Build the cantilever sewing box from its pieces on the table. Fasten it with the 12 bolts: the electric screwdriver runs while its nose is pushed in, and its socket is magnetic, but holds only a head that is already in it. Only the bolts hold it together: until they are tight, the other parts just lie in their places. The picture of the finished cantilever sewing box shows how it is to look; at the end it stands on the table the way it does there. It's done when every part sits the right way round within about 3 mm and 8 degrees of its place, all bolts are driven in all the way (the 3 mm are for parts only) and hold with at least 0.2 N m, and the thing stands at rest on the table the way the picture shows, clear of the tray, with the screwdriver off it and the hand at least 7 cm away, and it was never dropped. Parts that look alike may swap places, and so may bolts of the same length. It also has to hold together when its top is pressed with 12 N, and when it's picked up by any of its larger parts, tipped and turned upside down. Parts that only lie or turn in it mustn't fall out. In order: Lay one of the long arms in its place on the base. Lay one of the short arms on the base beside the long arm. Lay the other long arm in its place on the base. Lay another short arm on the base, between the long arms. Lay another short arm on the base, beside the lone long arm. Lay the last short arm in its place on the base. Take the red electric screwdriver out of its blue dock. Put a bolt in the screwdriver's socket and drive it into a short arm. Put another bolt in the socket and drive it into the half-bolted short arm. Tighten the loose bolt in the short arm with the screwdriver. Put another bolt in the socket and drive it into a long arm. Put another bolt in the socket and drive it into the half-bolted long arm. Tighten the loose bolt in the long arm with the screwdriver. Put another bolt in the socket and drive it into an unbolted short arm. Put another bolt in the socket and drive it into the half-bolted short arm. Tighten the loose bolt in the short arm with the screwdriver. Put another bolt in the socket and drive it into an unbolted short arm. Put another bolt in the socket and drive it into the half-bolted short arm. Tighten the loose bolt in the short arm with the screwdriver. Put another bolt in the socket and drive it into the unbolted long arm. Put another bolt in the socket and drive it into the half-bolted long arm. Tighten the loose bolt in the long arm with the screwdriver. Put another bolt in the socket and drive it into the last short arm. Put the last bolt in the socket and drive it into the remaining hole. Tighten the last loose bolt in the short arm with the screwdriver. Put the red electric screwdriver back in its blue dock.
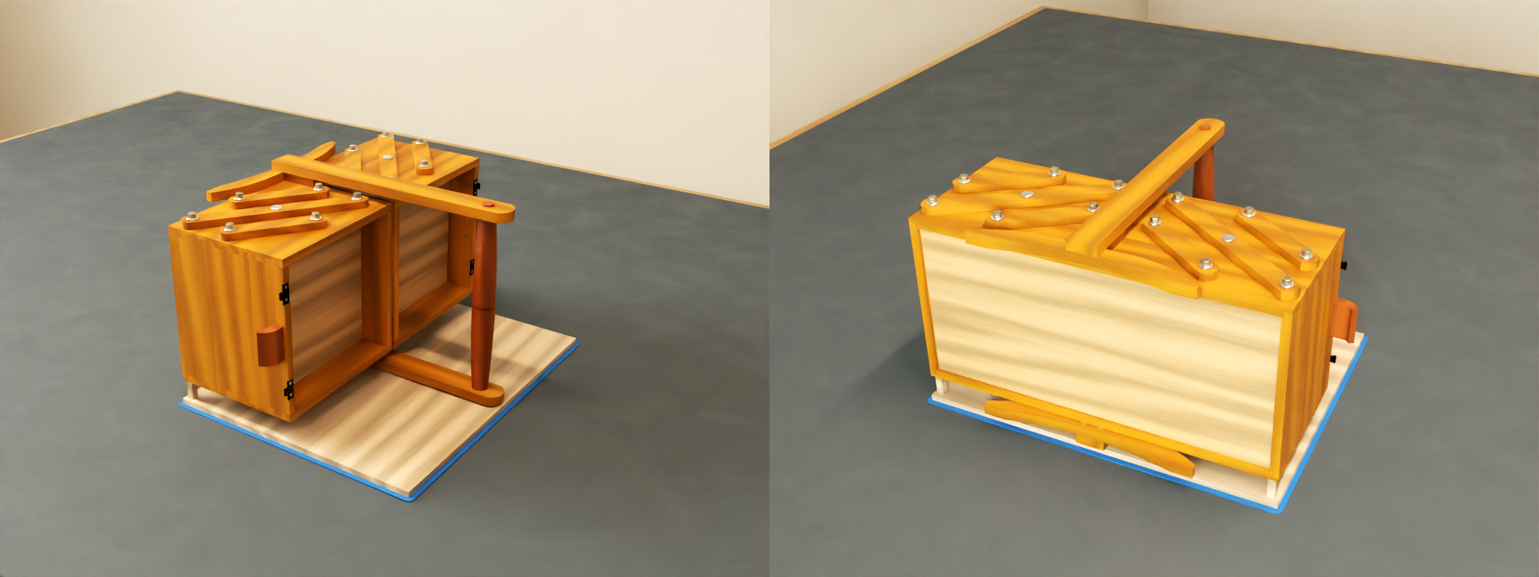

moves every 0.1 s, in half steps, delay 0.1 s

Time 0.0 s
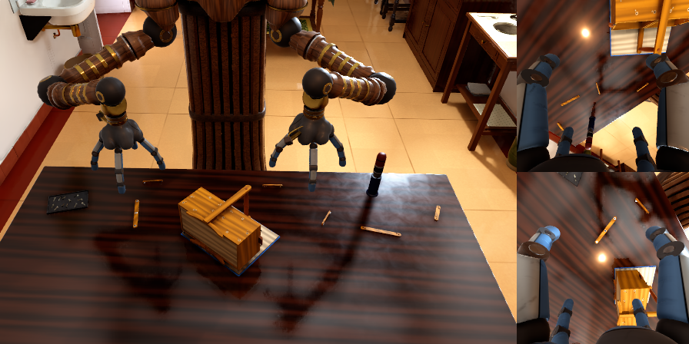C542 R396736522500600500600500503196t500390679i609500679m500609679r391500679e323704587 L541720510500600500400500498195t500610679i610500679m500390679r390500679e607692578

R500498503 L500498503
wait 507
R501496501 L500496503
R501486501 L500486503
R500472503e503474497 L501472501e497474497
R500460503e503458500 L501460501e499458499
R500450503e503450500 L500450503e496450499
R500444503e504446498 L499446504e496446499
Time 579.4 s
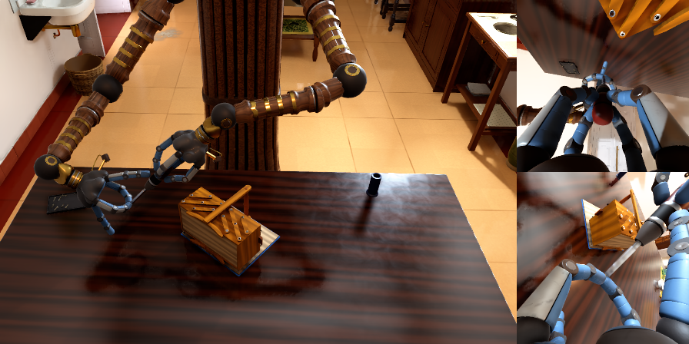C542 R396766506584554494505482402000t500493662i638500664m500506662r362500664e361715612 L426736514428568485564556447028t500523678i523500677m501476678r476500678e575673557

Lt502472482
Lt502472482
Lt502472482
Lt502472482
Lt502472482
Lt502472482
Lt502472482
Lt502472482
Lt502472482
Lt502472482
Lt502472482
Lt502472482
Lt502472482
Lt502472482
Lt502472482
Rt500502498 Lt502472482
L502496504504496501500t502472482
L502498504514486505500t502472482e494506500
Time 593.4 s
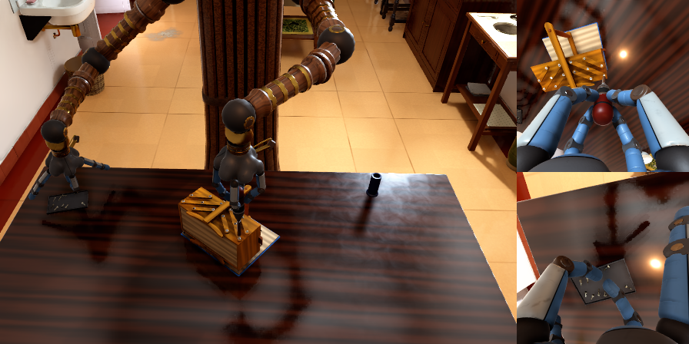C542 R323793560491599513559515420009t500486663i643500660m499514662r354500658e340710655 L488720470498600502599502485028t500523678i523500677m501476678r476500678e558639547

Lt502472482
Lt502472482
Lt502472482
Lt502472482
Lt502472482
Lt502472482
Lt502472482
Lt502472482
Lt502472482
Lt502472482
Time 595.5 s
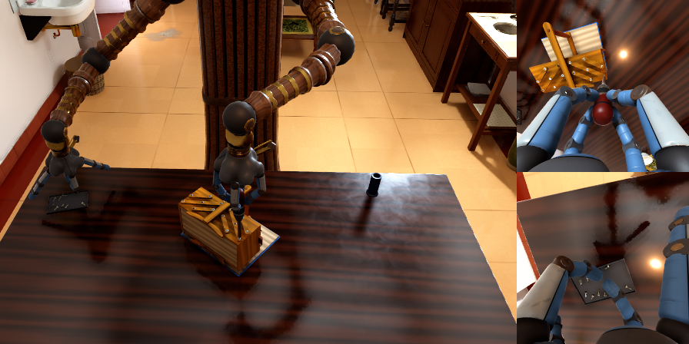C542 R323793560491599513559515420009t500486663i643500660m499514662r354500658e340710655 L488722470498600502599502485028t500523678i523500677m501476678r476500678e558640547

L502500504t502472482
L502500504t502472482
L502500504t502472482
L503498503t502472482
Lt502472482
Lt502473482
Lt502472482
Lt502472482
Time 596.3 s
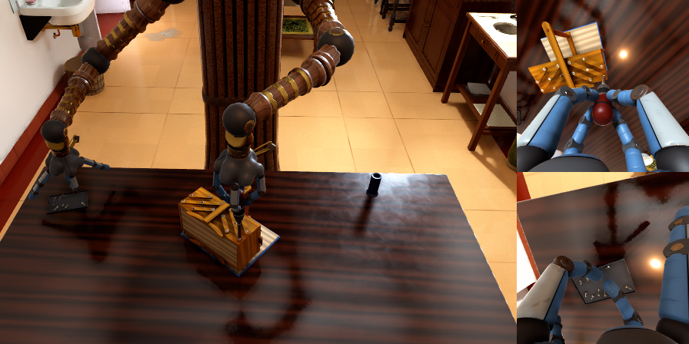C542 R323793560491599513559515420009t500486663i643500660m499514662r354500658e340710655 L488723470498600502599502485028t500523677i523499677m501476678r476500678e558641547

Lt502472482
Lt502473482
Lt502473482
Lt502472482
Lt502472482
Lt502472482
Lt502473482
Lt502473482i462500473
Lt502472482
Lt502472482
Lt502473483m499543469
Lt502473483
Lt502473482
Lt502473482
Lt502473482
Lt502473482
Lt502473483
Lt502473483
Lt502473483
Lt502473482
Lt502473482
Lt502473482
Lt502473483
Lt502473483
L503496503t502473482
L503490503t502473482
Lt502473482i462501473
L502492504t502473482
L502494504t502473482m499543468
Lt502473482
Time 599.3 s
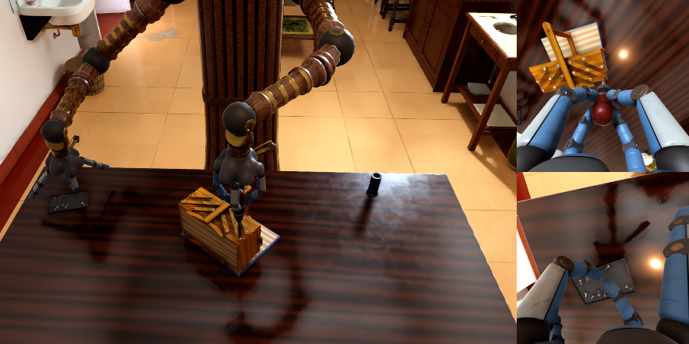C542 R323793560491599513559515420009t500486663i643500660m499514662r354500658e340710655 L488722470498600502599502485028t500523677i523500677m501476678r476500678e558641547

Lt502473482
Lt502473482
Lt502473482
Lt502473482
Lt502473482
Lt502473482
Lt502473482
Lt502473482
Lt502473482
Lt502473482
Lt502473482
Lt502473482
Lt502473482
Lt502473482
Lt502473482
Lt502473482
Lt502473482
Lt502473482
Lt502473482
Lt502473482r538499473
Lt502473482
Lt502473482
Lt502473482
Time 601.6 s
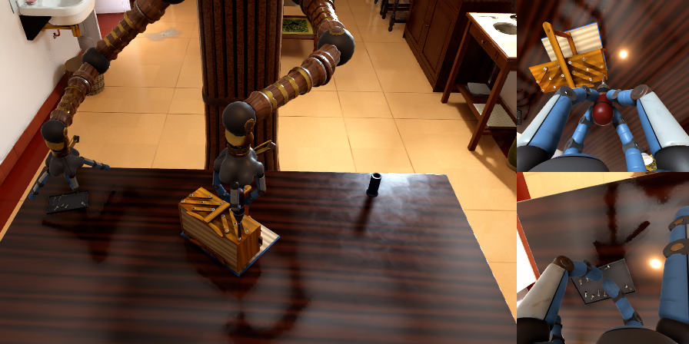C542 R323793560491599513559515420009t500486663i643500660m499514662r354500658e340710655 L488722470498600502599502485028t500523677i523500677m501476678r476500678e558640547

Lt502473482
Lt502473482
L503500503t502473482
L503504503t502473482
L502504504t502473482
Lt502473482
Lt502473482
Lt502473482
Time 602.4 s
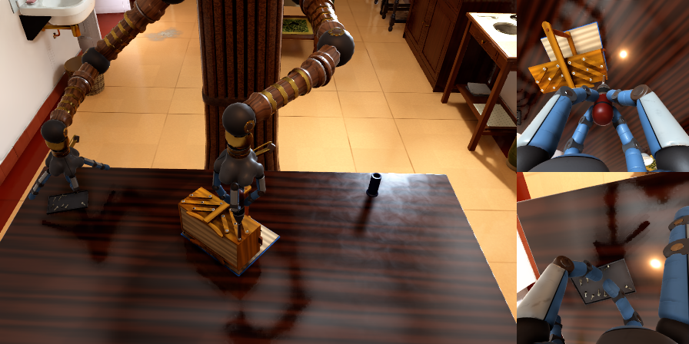C542 R322793560491599513559515420009t500486663i643500660m499514662r354500658e340710655 L488723470498600502599502485028t500523677i523500677m501476678r476500678e558641547

Lt502473482
Lt502473482
Lt502473482
Lt502473482
Lt502473482
Lt502473482
Lt502473482
Lt502473482
Lt502473482
Lt502473482
Lt502473482
Lt502473482
Lt502473482
Lt502473483
Lt502473483
Lt502473482
Lt502473482
Lt502473482
Lt502473483i462500473r538499474
Lt502473483
Lt502473483
Lt502473483
Lt502473483
Lt502473483
Lt502473483
Lt502473483
Lt502473483
L501494501t502473483
L501490501t502473483i462501473
Lt502473482
L502492504t502473483
Lt502473483
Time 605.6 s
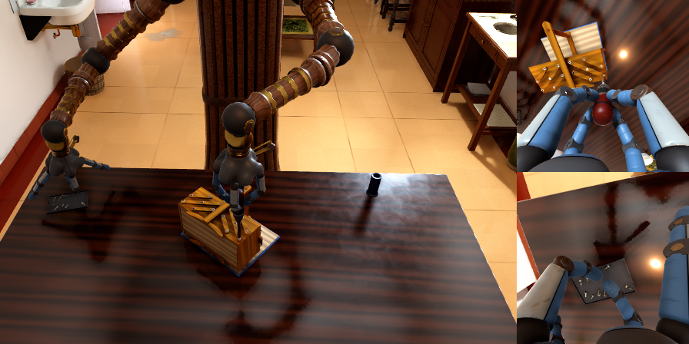C542 R323793560491599513559515420009t500486663i643500660m499514662r354500658e340710655 L488722470498600502599502485028t500523678i523500677m500476678r476500678e558641547

Lt502473483
Lt502473483
Lt502473483
Lt502473483
Lt502473483
Lt502473483
Lt502473483
Lt502473483
Lt502473483
Lt502473483
Lt502473483
Lt502473483
Lt502473482
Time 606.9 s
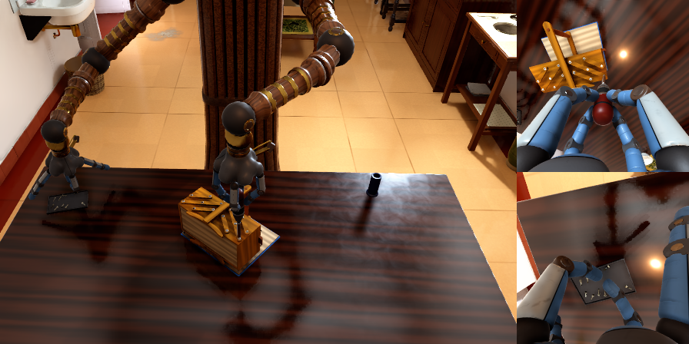C542 R323793560491599513559515420009t500486663i643500660m499514662r354500658e340710655 L488722470498600502599502485028t500523678i523500677m500476678r476500678e558641547

Lt502473482
Lt502473483
Lt502473483
Lt502473483
Lt502473483
Lt502473483
Lt502473483
Lt502473483
Lt502473483
Lt502473483
Lt502473482
Lt502473482
Lt502473483
Lt502473483
Lt502473483
Lt502473483
Lt502473483
Lt502473483
Lt502473483
Lt502473483
Lt502473483
Lt502473482r538498473
Lt502473482
Lt502473483
Lt502473483
Lt502473483
Lt502473483
L503500503t502473483
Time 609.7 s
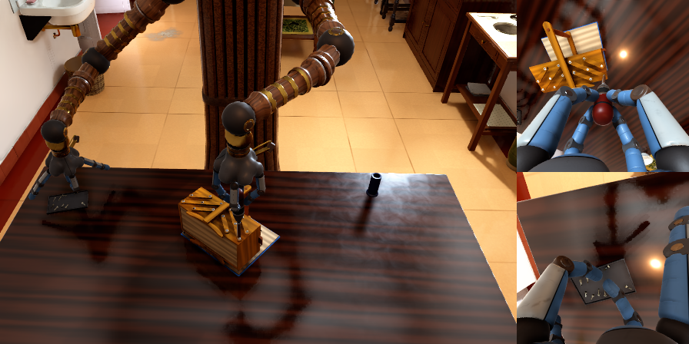C542 R323793560491599513559515420009t500486663i643500660m499514662r354500658e340710655 L488722470498600502599502485028t500523678i523500677m501476678r476500678e558641547

L504504501t502473483
Lt502473483
L503498503t502473483
Lt502473483
Lt502473483
Lt502473482
Lt502473483
Lt502473483
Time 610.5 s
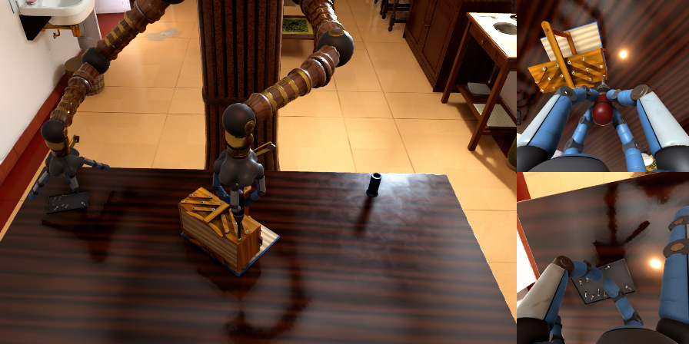C542 R322793560491599513559515420009t500486663i643500660m499514662r354500658e340710655 L488723470498600502599502485028t500523678i523500677m501476678r476500678e558641547

Lt502473483
Lt502473483
Lt502473483
Lt502473483
Lt502473483
Lt502473483
Lt502473483
Lt502473483
Lt502473483
Lt502473483
Lt502473483
Lt502473483
Lt502473483
Lt502473483
Lt502473483
Lt502473483
Lt502473483
Lt502473483
Lt502473483
Lt502473483
Lt502473483
Lt502473483
